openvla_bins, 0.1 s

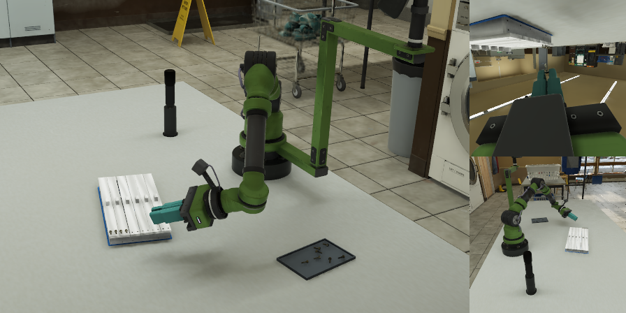R -166 126 1438, -93 21 31, -16 54 -82, 6. Camera 1538, 3 -92 -40

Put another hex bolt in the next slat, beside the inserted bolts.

114 130 129 123 126 140 0
